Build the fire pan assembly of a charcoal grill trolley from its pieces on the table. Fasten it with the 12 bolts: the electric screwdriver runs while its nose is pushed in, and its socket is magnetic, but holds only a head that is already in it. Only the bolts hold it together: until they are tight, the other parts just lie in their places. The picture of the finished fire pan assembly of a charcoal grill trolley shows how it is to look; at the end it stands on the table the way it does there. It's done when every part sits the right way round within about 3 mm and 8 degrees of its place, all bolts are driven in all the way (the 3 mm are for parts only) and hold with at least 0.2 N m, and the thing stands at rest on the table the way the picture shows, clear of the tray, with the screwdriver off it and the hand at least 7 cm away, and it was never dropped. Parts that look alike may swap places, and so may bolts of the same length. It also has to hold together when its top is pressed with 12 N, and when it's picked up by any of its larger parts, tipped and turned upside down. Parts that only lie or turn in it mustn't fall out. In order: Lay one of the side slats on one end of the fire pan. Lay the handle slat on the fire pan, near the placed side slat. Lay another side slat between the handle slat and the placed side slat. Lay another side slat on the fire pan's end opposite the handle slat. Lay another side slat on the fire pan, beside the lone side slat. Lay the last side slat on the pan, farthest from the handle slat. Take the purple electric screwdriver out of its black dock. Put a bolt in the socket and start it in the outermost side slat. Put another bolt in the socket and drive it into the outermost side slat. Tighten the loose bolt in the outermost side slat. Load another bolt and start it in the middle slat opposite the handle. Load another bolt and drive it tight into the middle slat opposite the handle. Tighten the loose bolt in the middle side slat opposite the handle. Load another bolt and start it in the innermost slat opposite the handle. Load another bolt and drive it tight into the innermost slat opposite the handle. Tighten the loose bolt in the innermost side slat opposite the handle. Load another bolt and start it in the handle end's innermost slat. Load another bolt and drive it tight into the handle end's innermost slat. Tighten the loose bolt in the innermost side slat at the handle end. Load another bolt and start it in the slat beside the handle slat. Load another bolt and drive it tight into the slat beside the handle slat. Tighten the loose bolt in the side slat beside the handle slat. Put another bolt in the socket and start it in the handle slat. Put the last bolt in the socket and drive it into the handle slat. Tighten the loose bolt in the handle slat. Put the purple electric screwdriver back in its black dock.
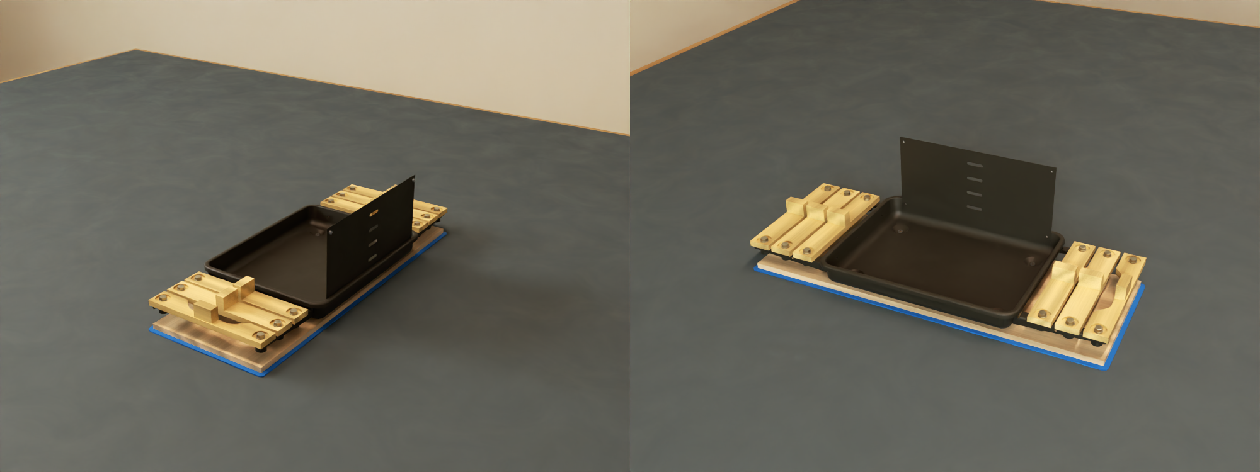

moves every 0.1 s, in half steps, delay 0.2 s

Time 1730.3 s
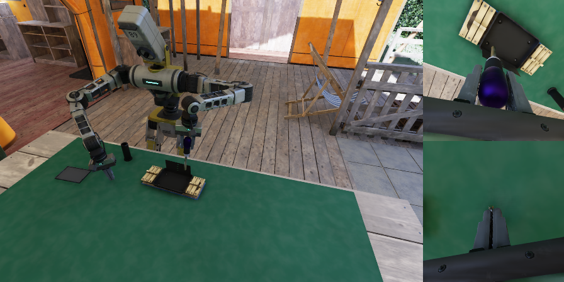C536 R376710450522597494407519467002e329631510 L471657450487599503401487499035e538608492

R508490505481466478500 L400478494502500515500
R508488505480466480500 L401484496502500515500
R507488504480466480500 L401486499503500514500
R507488504478468479500 L400488498503500514500e442486461
R507488504475468480500 L400490498503500514500
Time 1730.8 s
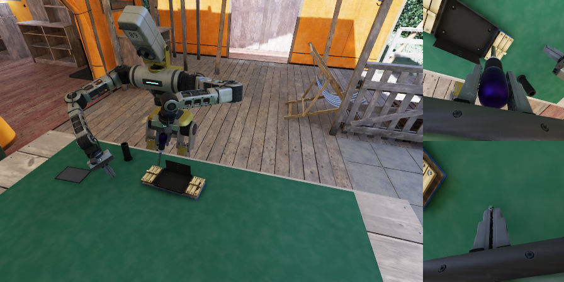C536 R379707451544589488429526435002e322635517 L444652449474596507403474498035e525602479

R508488505472468480500 L400494498503500514500
R507488507471470482500 L401500496503498514500
R507486507470472481500 L402510495502498511500
R506484509470474481500 L405520497501500510500
R508484510472476485500 L425526500e442508480
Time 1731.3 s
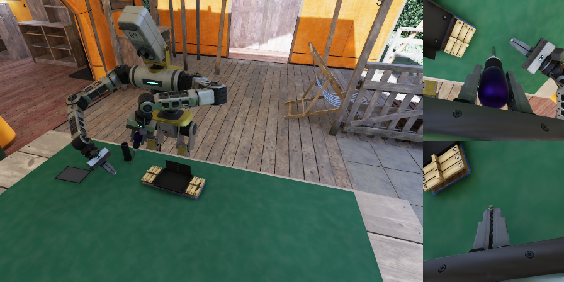C536 R381704452563575483455517412002e318642525 L416651449463592510407463497035e507601469

R506484509475480487500 L451530502
R507484507482486491500 L475530503
R505486508 L486528503
R504488505 L492516502
R501496503500500500500
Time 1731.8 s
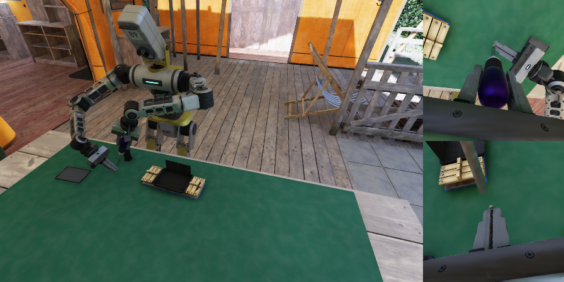C536 R382700454575563480473502404002e316647531 L401658450460591510408460497035e492603464

R500498500
hold
hold
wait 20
L500500500502500501500
L497504501
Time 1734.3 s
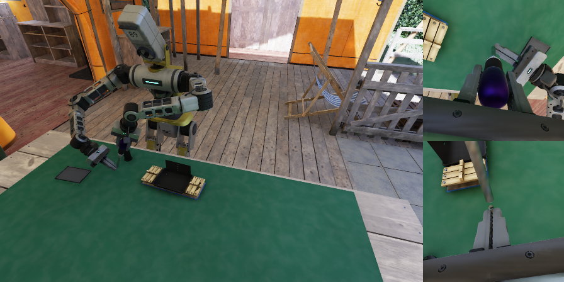C536 R383698455575563480473501404002e316646531 L400660450460591510408460497035e492604463

L494506501503500502500
L494506501
L497504501
L497502501
L497502501
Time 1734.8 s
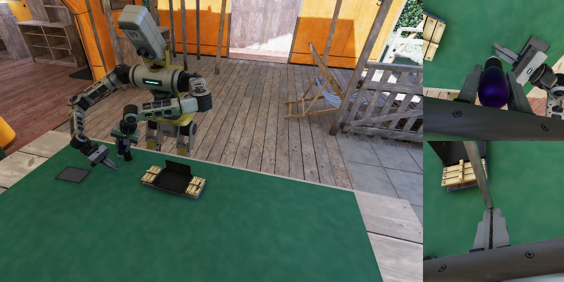C536 R383698455575563480473501404002e316646531 L399661450459590512409459496035e491606463

hold
hold
hold
hold
hold
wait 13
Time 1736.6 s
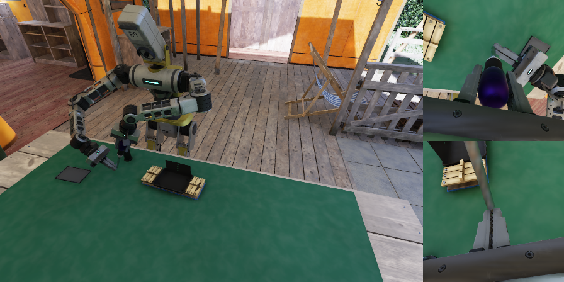C536 R383698455575563480473501404002e316646531 L399662450459590512409459496035e490606463

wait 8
L502500501
hold
L503500499
L506500499
R500500500 L500502500
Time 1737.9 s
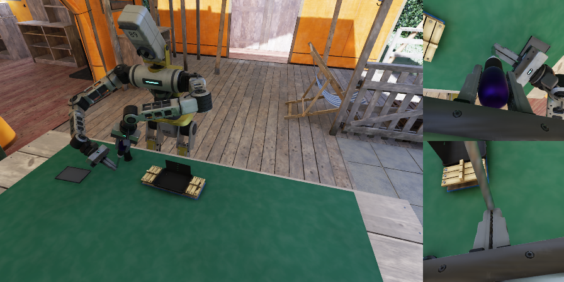C536 R383698455575563480473501404002e316646531 L399662450459590512409459496035e491606463

L493502503
L491502504
L493502503
L496504502
L496506502
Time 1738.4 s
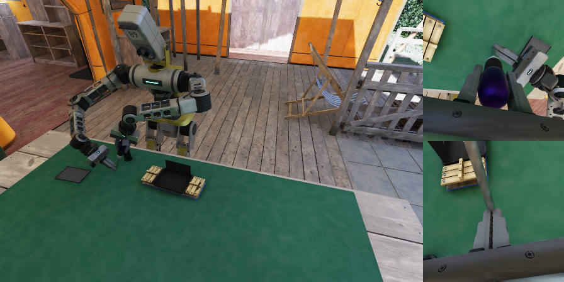C536 R382699455575563480473501404002e316646531 L398663450459591512409460496035e490606463

L495506504
hold
L498502503
L499498502
L501498503
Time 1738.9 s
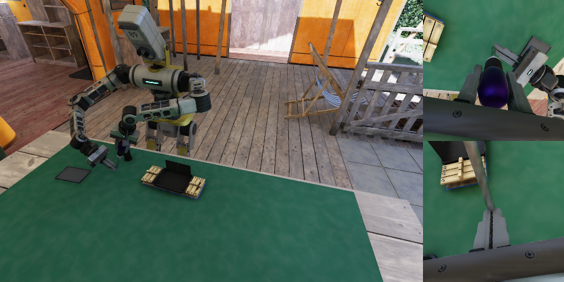C536 R382699455575563480473501404002e316646531 L398663450459591512409460496035e490606463

L499498502
hold
hold
hold
hold
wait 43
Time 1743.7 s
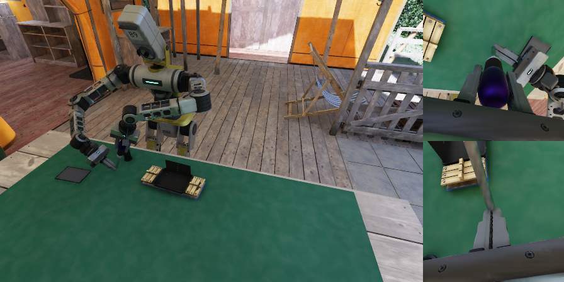C536 R382699455575563480473501404002e316646531 L398663450459591512409460496035e490606463

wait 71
R503498499498500499518
hold
hold
hold
R499498502 L503496499
R489490502 L508482498
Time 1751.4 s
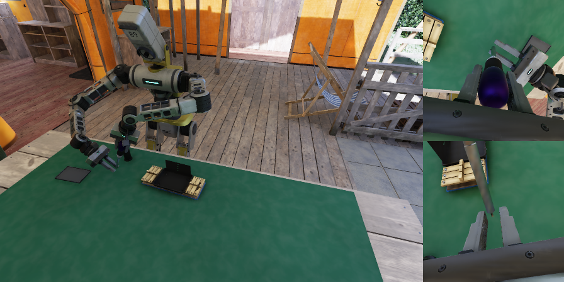C536 R383698455575563479473500404020e316646531 L398663451459590512409459496035e490606463

R478482505 L517468499
R467474507501500506500 L534460498498500496500
R459472512505500515500 L557460496496500491500
R455476523509500531500 L580464496496500488500
R449482536513500546500 L600474499496500483500e564474526
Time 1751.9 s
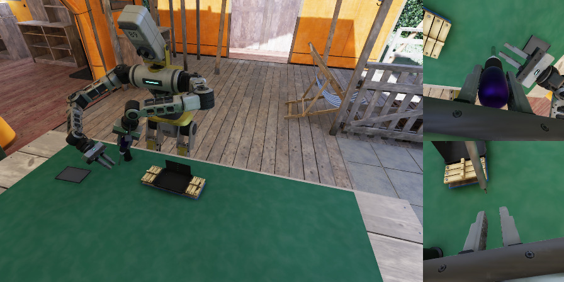C536 R377694456573565480473500404020e313644533 L404656450461591511408461497035e493604464

R449488543516500557500 L610486501496500483500
R450492549516500560500 L610494501496500483500
R451494554515500562500 L610500501496500483500
R450494561516500560500 L609504503496500483500
R452492562515500552500e500462493 L609508503496500483500
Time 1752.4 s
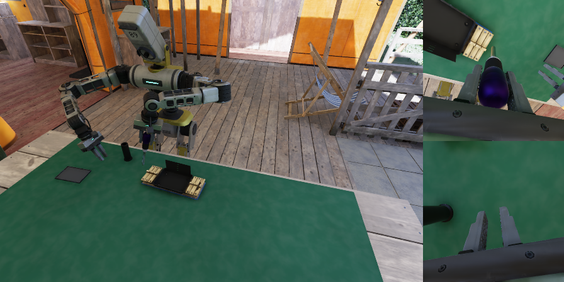C536 R364690468535593490472500404020e308629534 L431652450474596507403475498035e511599471

R455492557511500538500 L607510504498500485500
R465492544508498521500 L607512504497500486500
R481494530 L609516503495500485500
R492496516 L608522505495500485500
R497498505500500500500 L604528507497500486500
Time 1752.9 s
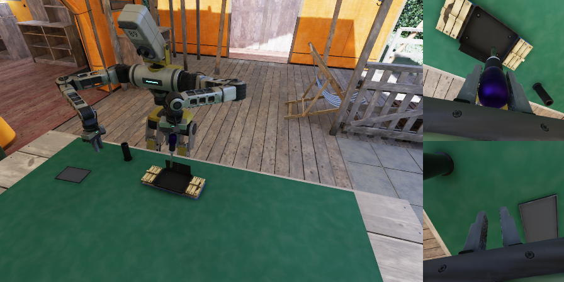C536 R353688482500600500473500404020e306620535 L461654450488599503401488499035e529602482

L601536505499500487500
R500500500 L593540502499500487500
L569544503
L543546503499500497500
L522538502
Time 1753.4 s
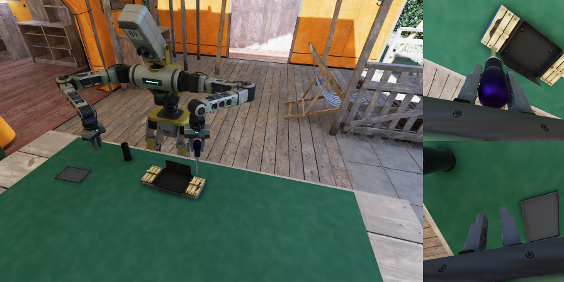C536 R352687483500600500473500404020e305620537 L488664451500600500400500499035e542609497

L507526500
L500512500
hold
hold
hold
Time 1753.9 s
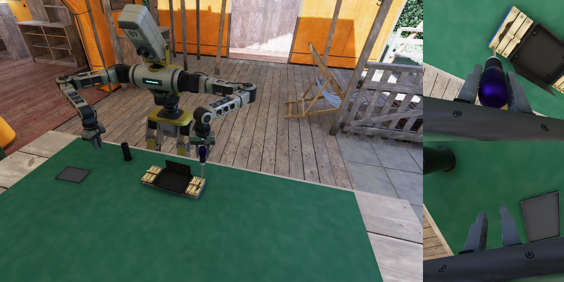C536 R352688483500600500473500404020e305620537 L492671451500600500400500499035e544612501

hold
hold
hold
hold
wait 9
L503502499
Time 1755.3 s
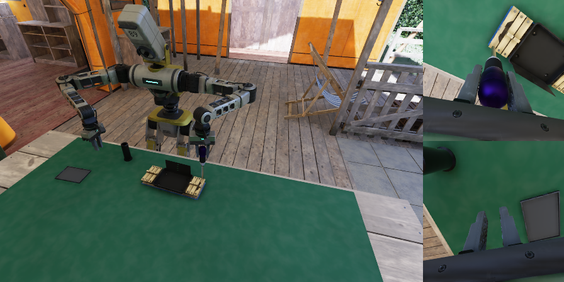C536 R352688483500600500473500404020e305620537 L492671451500600500400500499035e544612501

hold
L503502499
hold
L502502501
L500504500
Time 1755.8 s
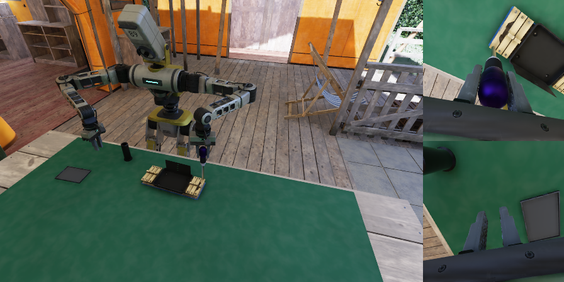C536 R352688483500600500473500404020e305620537 L492672451500600500400500499035e544612501

L499504502
L499502502
L500502500
hold
hold
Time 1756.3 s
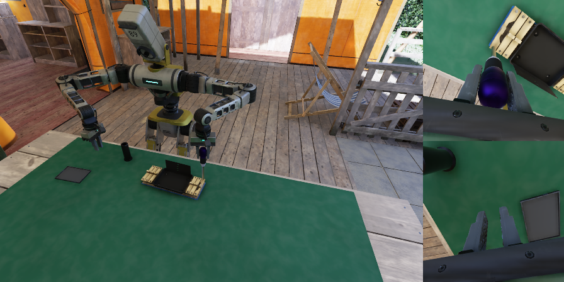C536 R352688483500600500473500404020e305620537 L492673451500600500400500499035e544613501

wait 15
L500500500
L501504498
L501504498
L501502498
L500502496
hold
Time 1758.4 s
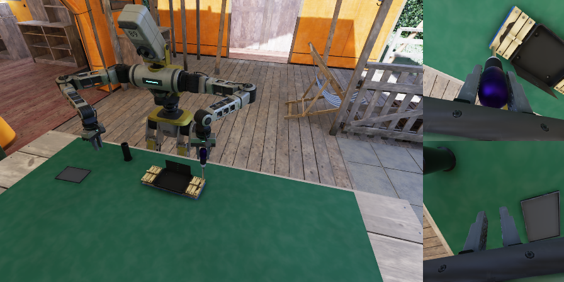C536 R352687483500600500473500404020e305620537 L493674451500600500400500499035e544613501

hold
L500502500
hold
hold
hold
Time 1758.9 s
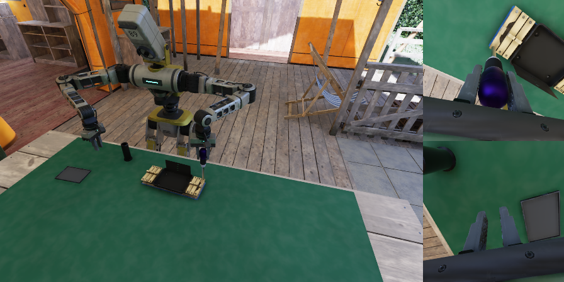C536 R352688483500600500473500404020e305620537 L493674451500600501400500499035e544613500

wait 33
L502506501
L502510501
L502512501
L501512498
L503512499
hold
